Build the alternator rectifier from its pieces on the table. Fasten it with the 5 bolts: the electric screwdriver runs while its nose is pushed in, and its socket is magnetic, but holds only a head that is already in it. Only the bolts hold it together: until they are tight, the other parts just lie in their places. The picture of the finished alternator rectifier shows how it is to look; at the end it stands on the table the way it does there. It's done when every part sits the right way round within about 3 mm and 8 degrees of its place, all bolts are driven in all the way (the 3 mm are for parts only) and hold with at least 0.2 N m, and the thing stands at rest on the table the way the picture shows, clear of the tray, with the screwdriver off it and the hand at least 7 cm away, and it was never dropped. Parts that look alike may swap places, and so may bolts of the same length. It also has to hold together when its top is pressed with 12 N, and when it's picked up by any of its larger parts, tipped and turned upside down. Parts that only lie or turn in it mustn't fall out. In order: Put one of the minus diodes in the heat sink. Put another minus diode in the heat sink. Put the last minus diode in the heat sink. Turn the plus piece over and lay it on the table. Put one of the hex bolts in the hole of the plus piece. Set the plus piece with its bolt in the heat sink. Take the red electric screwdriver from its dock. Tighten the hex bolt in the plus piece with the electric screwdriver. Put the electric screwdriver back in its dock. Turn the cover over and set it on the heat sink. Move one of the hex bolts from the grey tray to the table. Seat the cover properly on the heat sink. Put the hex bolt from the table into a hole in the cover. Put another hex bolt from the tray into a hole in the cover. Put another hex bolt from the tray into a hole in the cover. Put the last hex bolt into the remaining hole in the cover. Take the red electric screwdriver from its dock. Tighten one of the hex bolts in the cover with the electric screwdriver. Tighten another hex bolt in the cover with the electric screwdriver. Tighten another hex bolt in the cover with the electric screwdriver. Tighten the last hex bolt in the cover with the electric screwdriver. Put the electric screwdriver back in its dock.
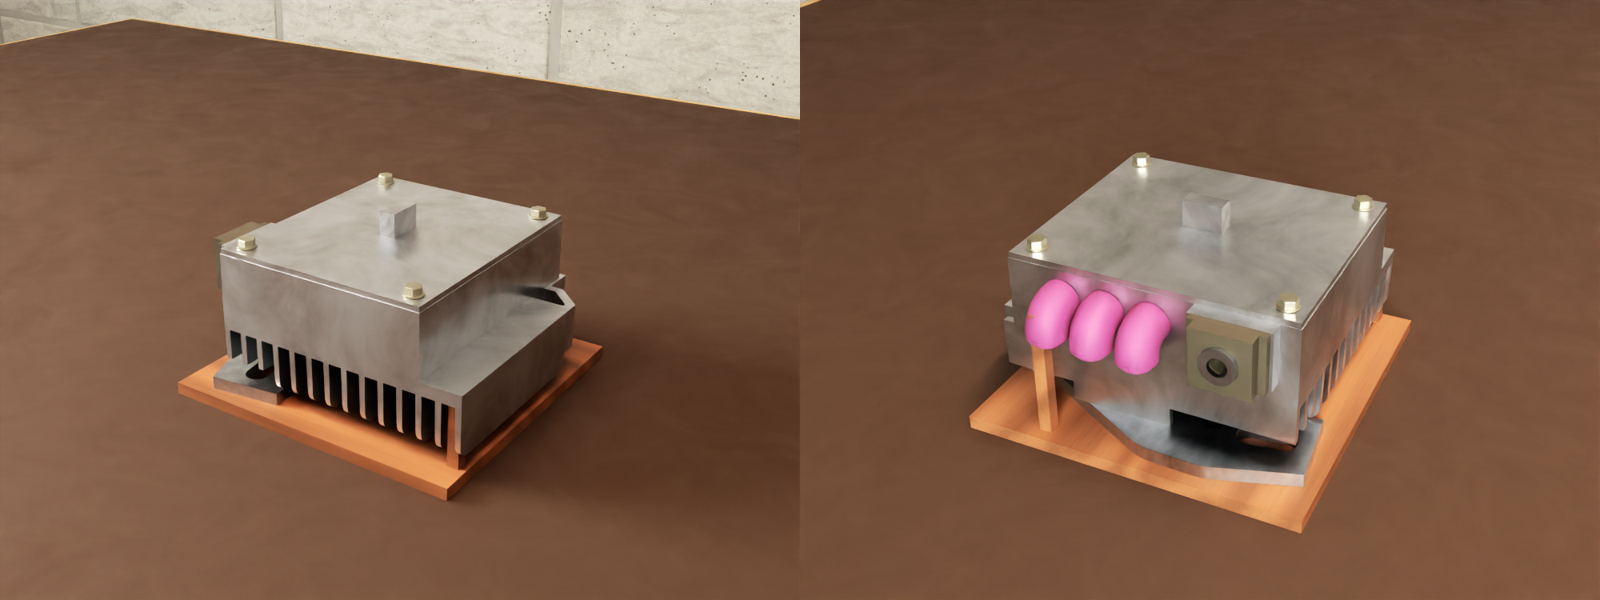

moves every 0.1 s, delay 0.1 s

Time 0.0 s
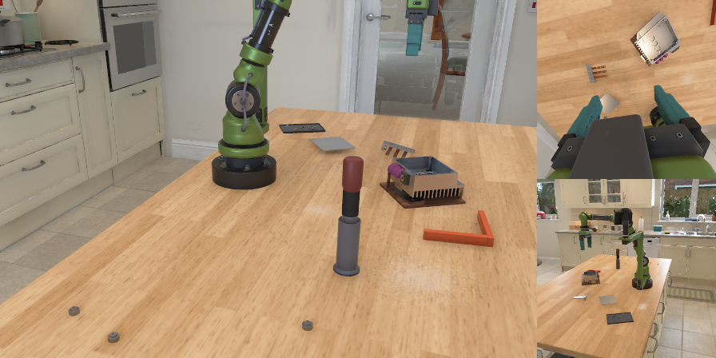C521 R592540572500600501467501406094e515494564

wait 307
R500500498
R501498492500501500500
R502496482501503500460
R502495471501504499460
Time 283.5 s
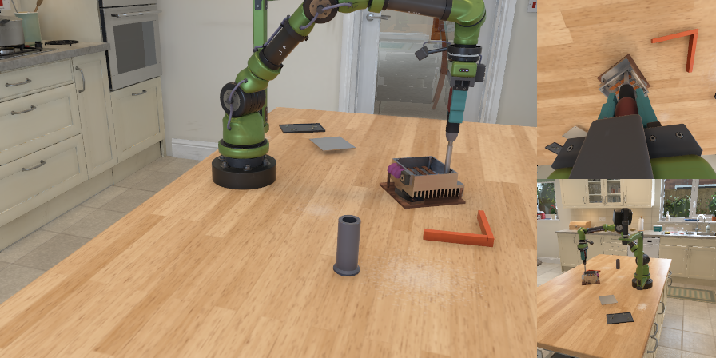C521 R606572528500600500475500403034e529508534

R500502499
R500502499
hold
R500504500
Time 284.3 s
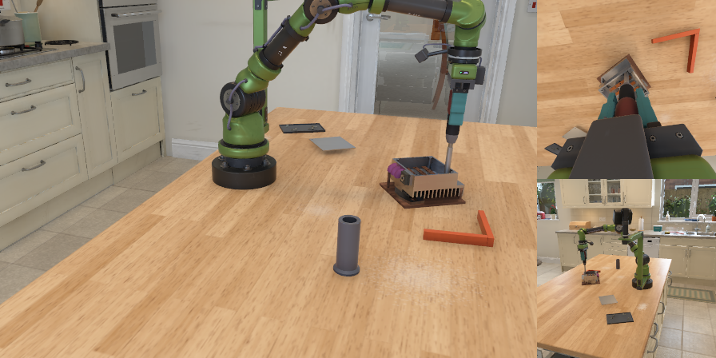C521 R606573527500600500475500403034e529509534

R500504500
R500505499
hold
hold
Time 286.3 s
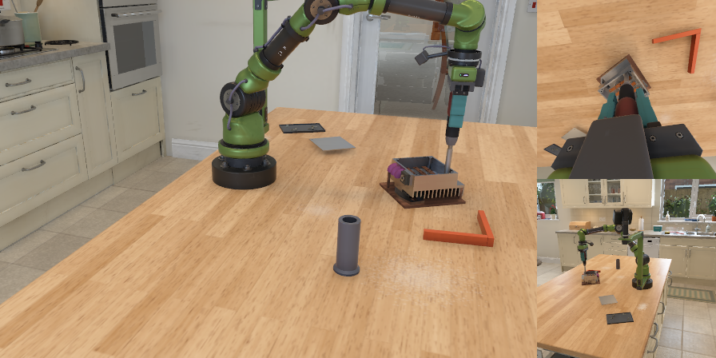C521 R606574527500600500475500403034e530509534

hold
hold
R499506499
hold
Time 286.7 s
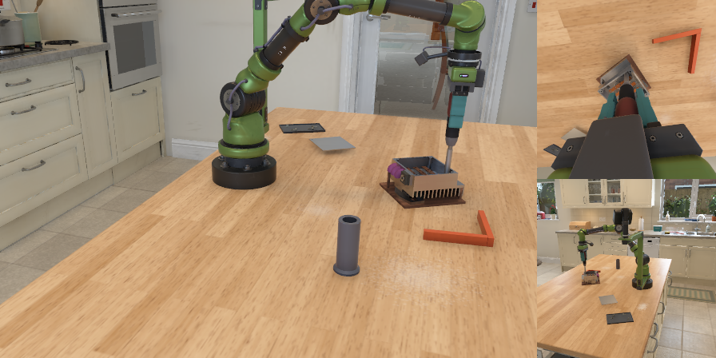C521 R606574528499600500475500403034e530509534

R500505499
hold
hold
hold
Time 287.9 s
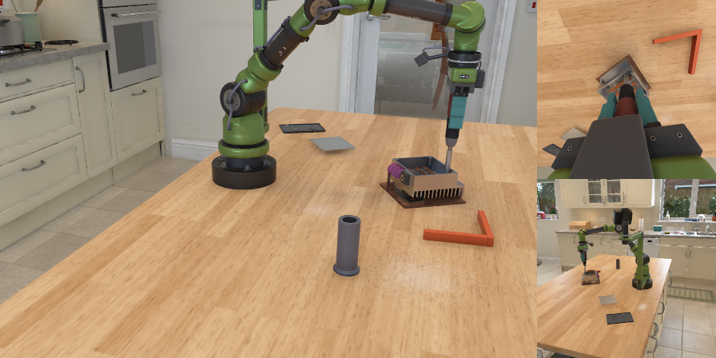C521 R606575527500600501476500403034e530509534

hold
R500505499
hold
hold
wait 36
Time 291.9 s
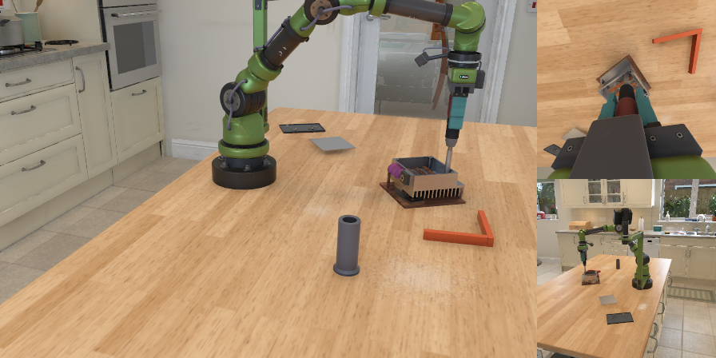C521 R606575527500600501475501403034e530509534

hold
hold
hold
hold
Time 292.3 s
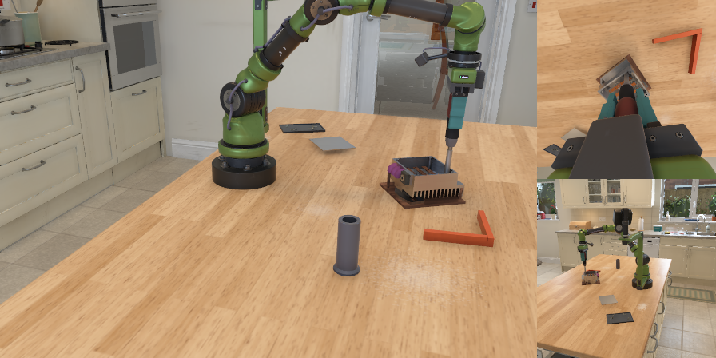C521 R606575527500600501475501403034e530509534

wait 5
R500502500
R500498500
R499492500
R499484500
R498475498500501500500
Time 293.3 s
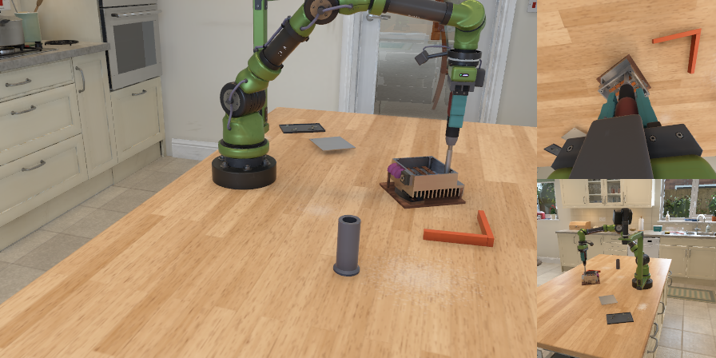C521 R606574527500600500475500403034e529509534

R497475496500503500500
R491480490500509501500
R485485484500515501500e488493496
R479491476500521500500
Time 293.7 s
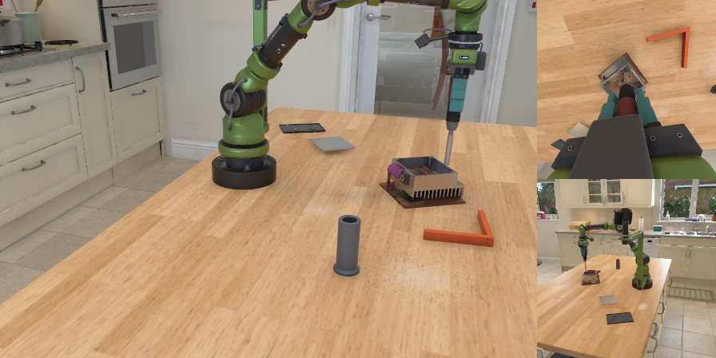C521 R604564525499600500469500405034e528507536

R475495471500526501500
R473497468500528501500
R472497468500528501500
R472497468499529501500
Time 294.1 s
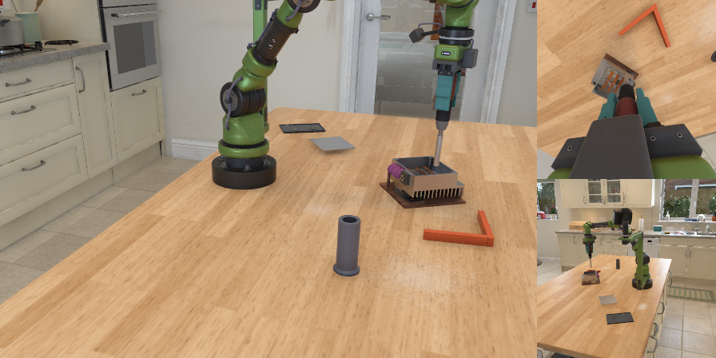C521 R594562514499600501437500422034e520503534

R473496469499529501500
R473497469500528501500
R473497469500528501500
R472497468499529501500
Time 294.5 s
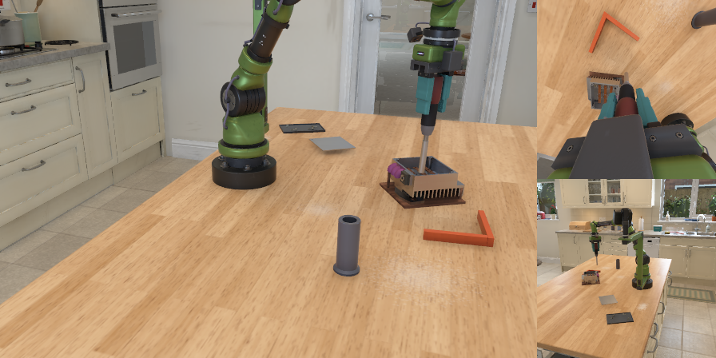C521 R582561500498600501410499456034e513500533

R471497468499529500500
R471498468500528500500
R471498469500528500500
R471498469499529501500
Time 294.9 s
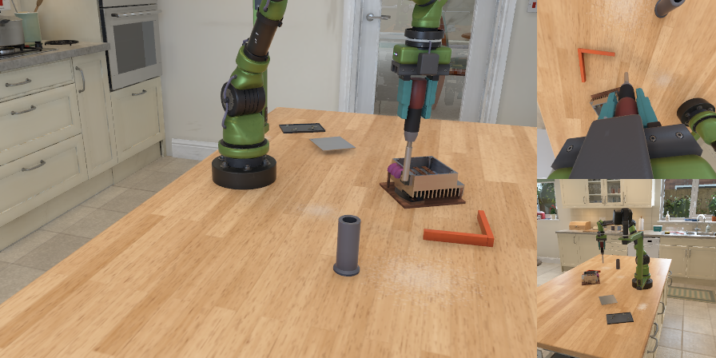C521 R569560486498600502400498498034e508498532

R471498468499529500500e491501491
R473498468499528500500
R474499468499528500500
R474498468499528500500
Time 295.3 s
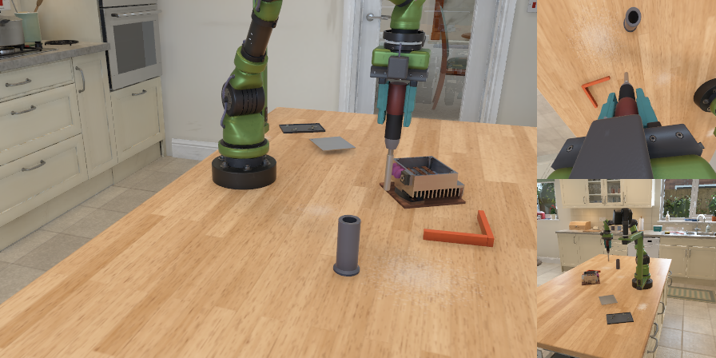C521 R557559473499600502409498540034e505499529

R473498467499529500500
R473497468499528499500
R472498470499527499500
R475499473499524500500
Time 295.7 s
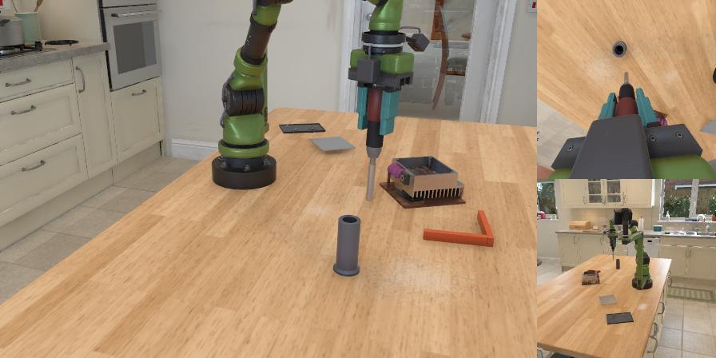C521 R545559459500600501434499575034e504501524

R479498477499519500500
R486499484499512500500
R491499490500506500500
R496500496500502500500
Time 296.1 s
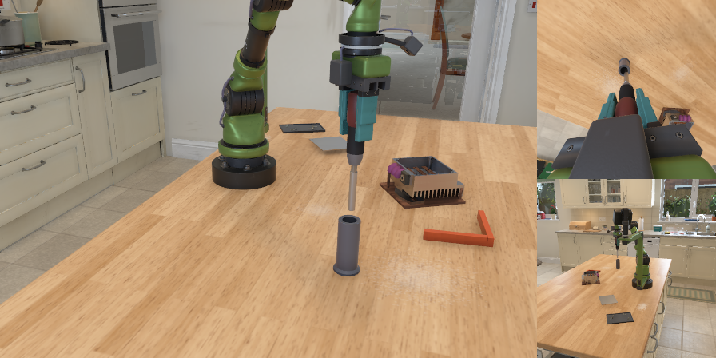C521 R536558449500600500458500591034e503504519

R499499499
hold
hold
hold
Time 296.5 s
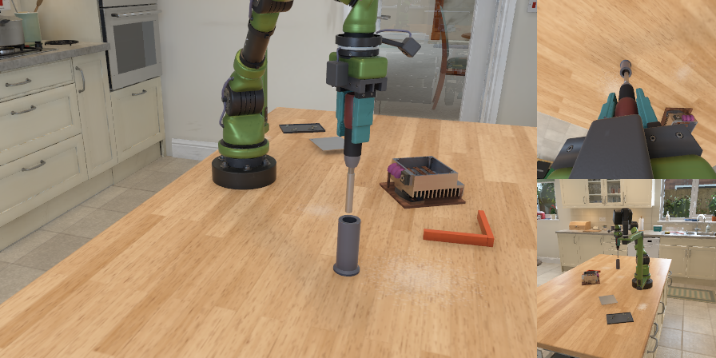C521 R535558448500600500460500592034e502504519

R500499500
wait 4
R500501500
R500503499
R501508499
R502515500
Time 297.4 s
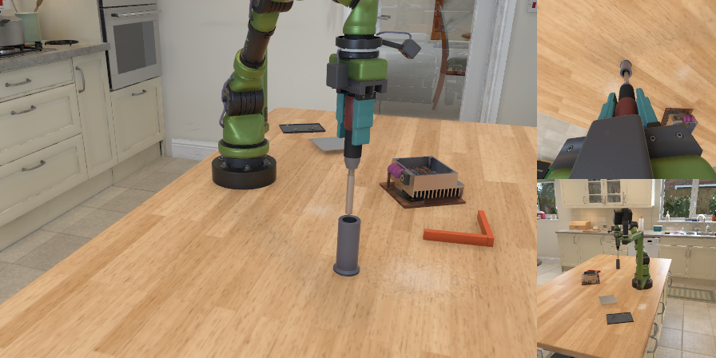C521 R535560448500600500460500591034e503504518

R502521501
R501525500
R500528499
R499530499e496503494
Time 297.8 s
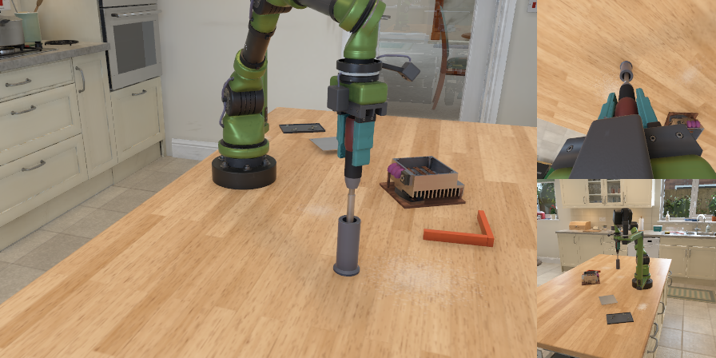C521 R536570448500600500460500591034e503505518

R499529500
R500525501
R500519501
R500513500
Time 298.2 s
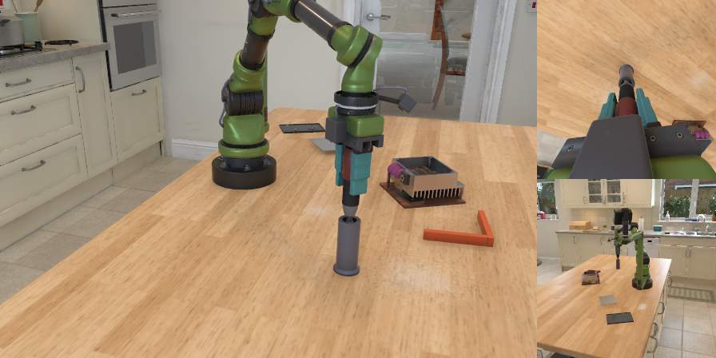C521 R536582448500600500460500592034e502506516

R500508500
R500505500
hold
R500501500
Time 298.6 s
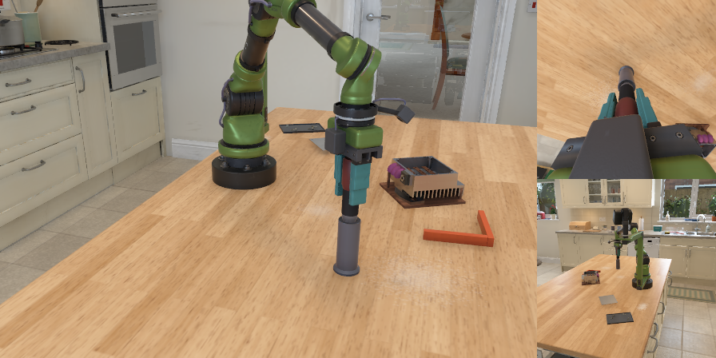C521 R536585448500600500460500592034e502507515

hold
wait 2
R499500500500500500515
hold
hold
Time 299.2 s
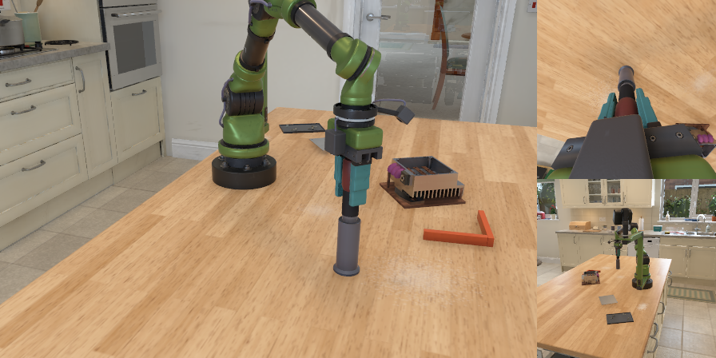C521 R536586448501600500460500592034e502507515

hold
hold
hold
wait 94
R500497500
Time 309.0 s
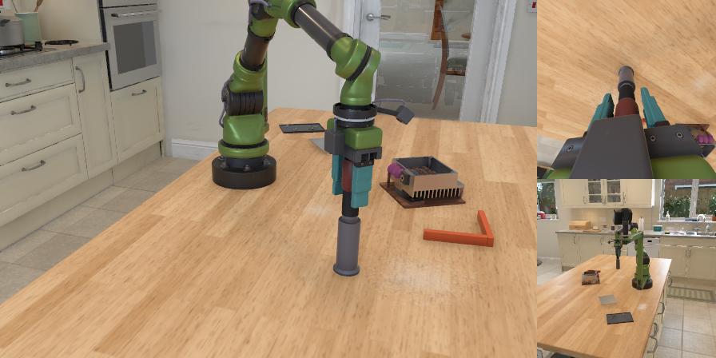C521 R535586448500600500460500592049e502507515

R500494500
R501487500
R501481501
R500477501
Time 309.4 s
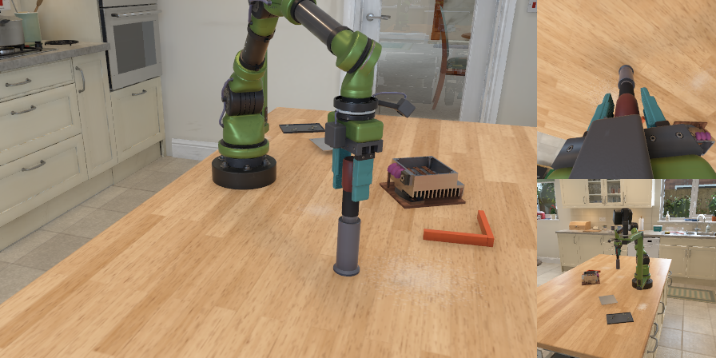C521 R536581448500600500460500592049e502506516

R499474501
R500472501
R501472503501498500494
R502476509503494499500
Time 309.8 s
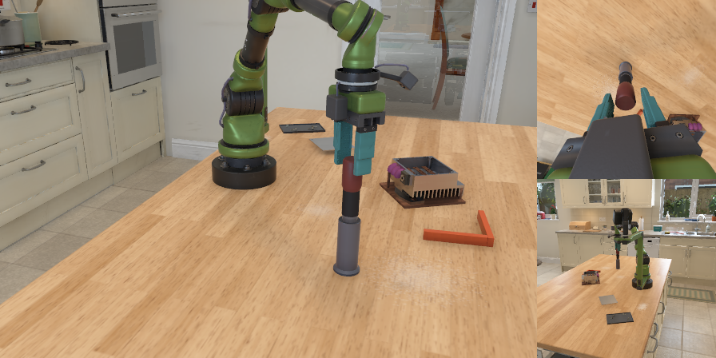C521 R536572448501600500460500591049e502505518

R503480516504489498500
R504486525506483498504
R505491534508479497500
R506495538509476496500
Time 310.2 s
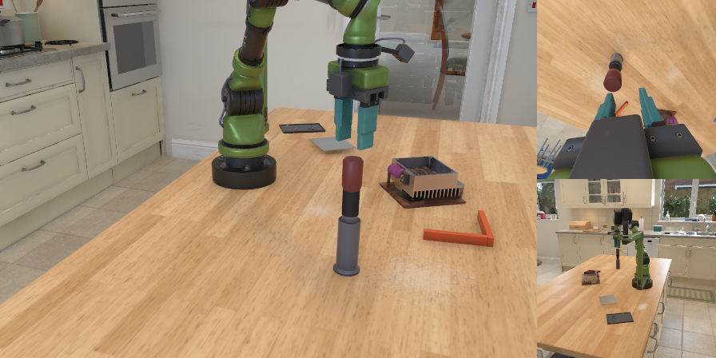C521 R537562457503600508442495581043e501502521

R507498539509475496500
R508499540509475496500
R507498541510476495500
R506499541510476494500
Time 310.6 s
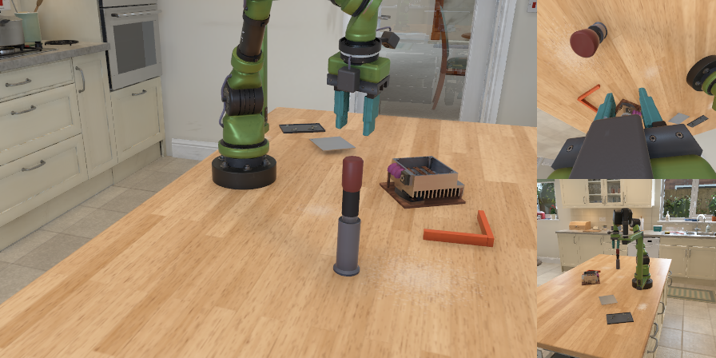C521 R541561474504598522416492553043e498498527

R505501541510476494500
R505501541510476494500
R505500540510477494500
R505501540510477493500
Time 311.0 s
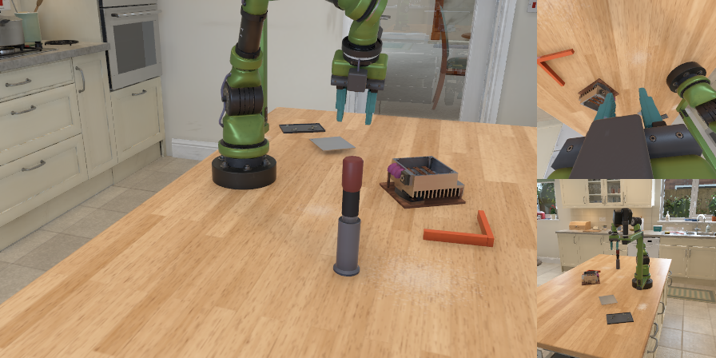C521 R543561490503594535403494523043e497495533

R505503541511476492500
R506504543511476492500
R506504545511476492500
R507505546512476491500
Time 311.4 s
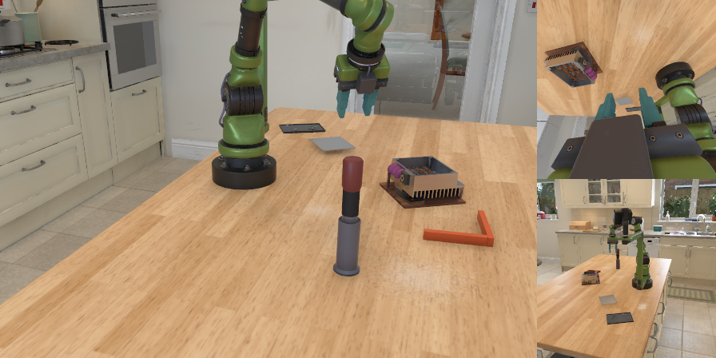C521 R546563510497586550402507484043e496494537

R507507545512477491500
R507508544512478491500
R506508543512479490500
R506510543513479490500
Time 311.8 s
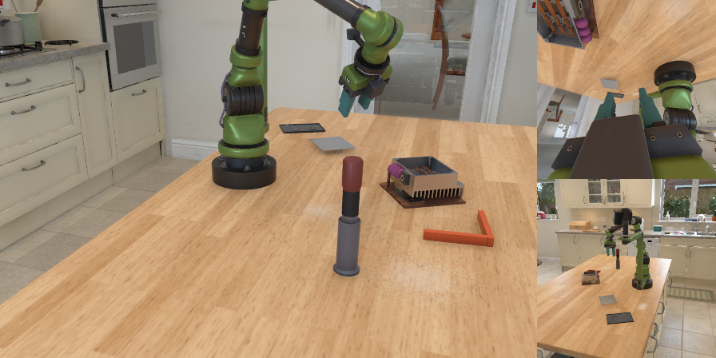C521 R549566530489577563415525454043e497493539

R506511544513479490500
R506512546514480489500
R506514549515481489500
R506516550515481488500
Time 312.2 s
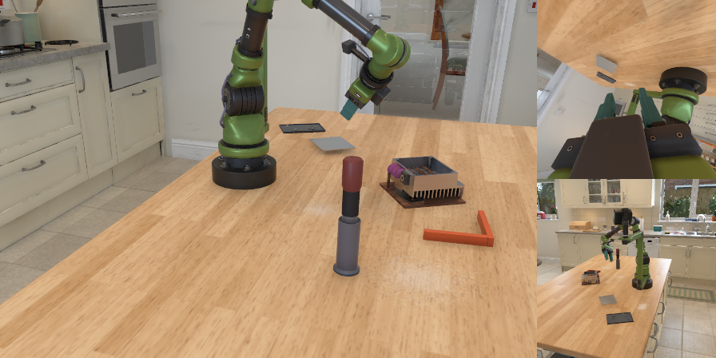C521 R551571550480566572438549438043e501494537

R505517550515481488500
R506518551515482488500
R507520551516483488500e528520481
R508521551516484488500
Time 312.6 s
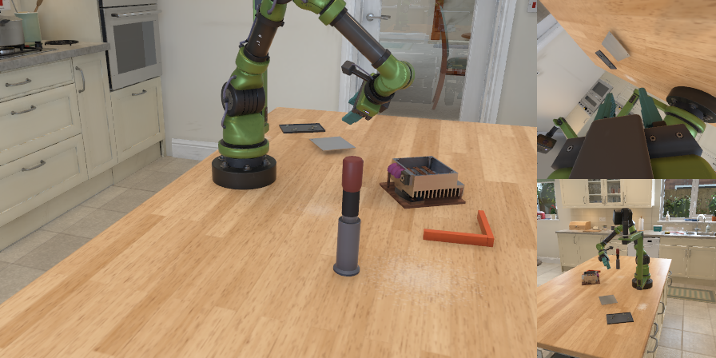C521 R554579572469553579467571438043e509499532

R509521550516485488500
R508521549516487488500
R507521547515488489500
R506522544514490489500
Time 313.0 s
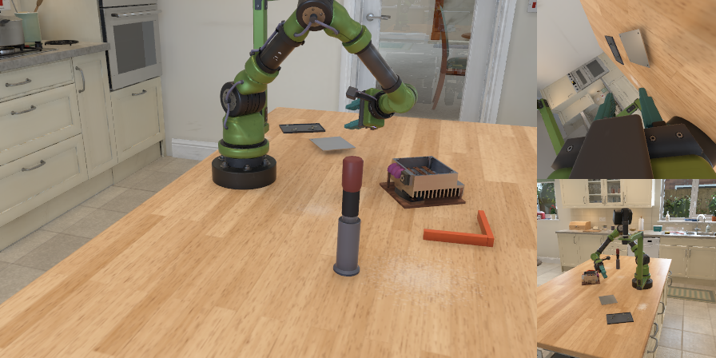C521 R557588594459540582493588454043e525511525

R506524540513491490500
R505526533511493492500
R504527527509495493500
R503525517505497495500
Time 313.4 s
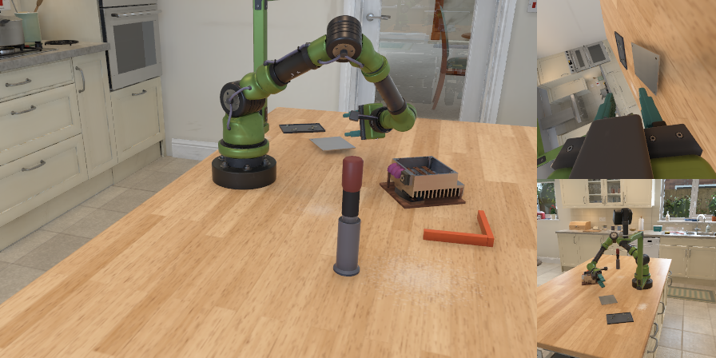C521 R559596609453531582509595469043e541527525

R502522508502499498500
R501517502501500499500
R501511500
R500505499
